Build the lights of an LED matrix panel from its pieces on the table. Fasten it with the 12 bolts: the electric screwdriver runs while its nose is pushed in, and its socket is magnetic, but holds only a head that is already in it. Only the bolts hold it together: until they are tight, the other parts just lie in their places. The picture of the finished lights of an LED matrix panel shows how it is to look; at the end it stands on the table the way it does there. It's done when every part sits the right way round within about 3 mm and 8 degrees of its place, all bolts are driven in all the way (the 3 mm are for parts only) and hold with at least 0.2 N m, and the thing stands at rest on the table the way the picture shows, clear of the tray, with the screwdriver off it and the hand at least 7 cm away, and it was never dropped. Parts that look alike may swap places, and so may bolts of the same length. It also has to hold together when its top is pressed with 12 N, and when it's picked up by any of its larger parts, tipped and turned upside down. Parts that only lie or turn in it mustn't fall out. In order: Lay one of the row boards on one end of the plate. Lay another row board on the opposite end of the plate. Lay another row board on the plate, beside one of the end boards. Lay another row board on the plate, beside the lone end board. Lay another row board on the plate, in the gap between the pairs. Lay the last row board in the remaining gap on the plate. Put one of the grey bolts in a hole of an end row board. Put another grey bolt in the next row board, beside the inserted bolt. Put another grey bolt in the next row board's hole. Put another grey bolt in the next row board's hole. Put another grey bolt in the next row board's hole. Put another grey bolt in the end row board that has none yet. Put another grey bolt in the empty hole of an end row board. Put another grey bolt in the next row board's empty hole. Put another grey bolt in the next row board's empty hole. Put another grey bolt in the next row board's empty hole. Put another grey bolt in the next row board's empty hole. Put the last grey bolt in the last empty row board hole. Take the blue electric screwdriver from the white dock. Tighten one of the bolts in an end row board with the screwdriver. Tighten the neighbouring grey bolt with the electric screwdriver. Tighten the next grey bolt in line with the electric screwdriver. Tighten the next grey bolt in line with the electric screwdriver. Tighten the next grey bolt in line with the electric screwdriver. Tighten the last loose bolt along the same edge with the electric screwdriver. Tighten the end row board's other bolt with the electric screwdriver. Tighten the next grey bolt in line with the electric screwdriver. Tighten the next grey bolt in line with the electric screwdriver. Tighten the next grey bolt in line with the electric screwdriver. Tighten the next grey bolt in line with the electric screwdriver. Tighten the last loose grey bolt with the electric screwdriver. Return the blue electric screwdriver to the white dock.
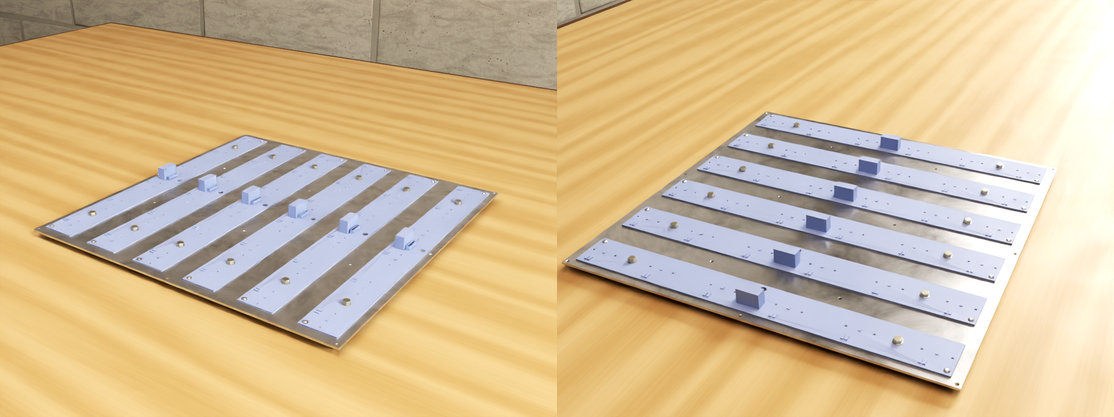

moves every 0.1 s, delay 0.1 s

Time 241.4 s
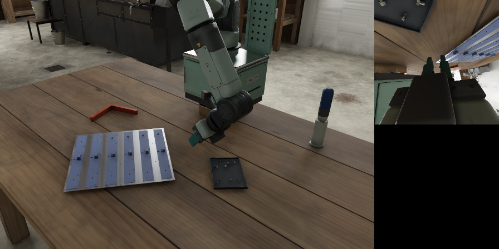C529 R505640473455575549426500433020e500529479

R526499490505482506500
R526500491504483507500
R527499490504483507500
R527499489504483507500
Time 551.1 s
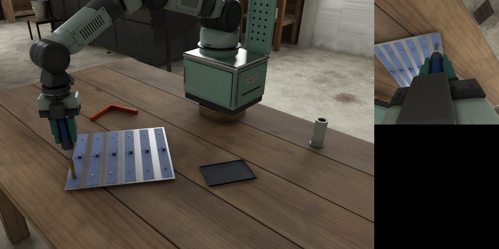C529 R416620441500600498401500483031e470530496

hold
hold
hold
hold
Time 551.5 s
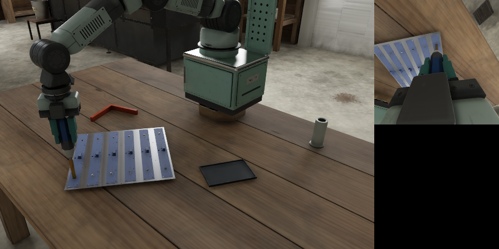C529 R416620441500600498401500483031e470530495

hold
hold
hold
hold
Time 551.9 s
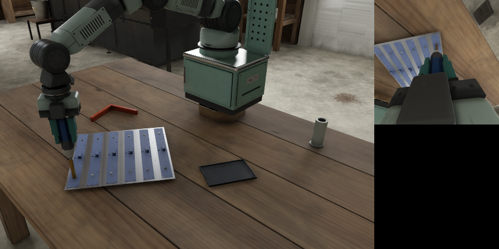C529 R416620441500600498401500483031e470530495

hold
hold
hold
hold
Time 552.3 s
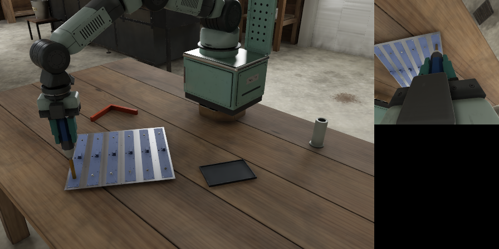C529 R416620441500600498401500483031e470530496

hold
hold
hold
hold
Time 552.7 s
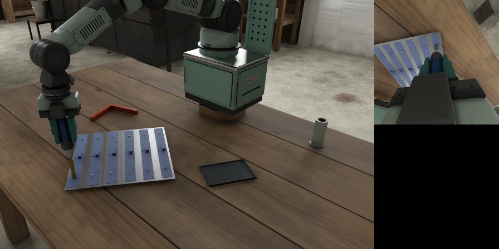C529 R416620441500600498401500483031e470530496

hold
hold
hold
hold
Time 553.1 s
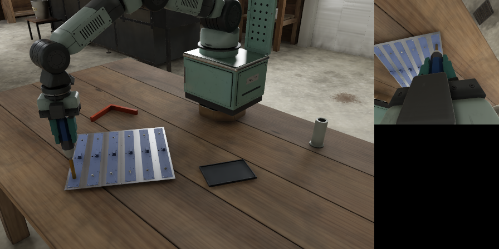C529 R416620441500600498401500483031e470530496

hold
hold
hold
hold
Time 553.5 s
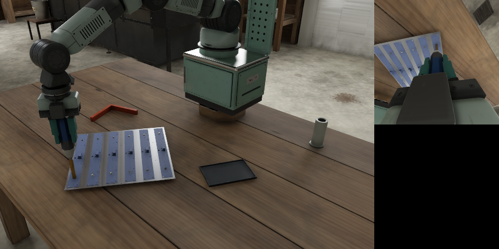C529 R416620441500600498401500483031e470530496

hold
hold
hold
hold
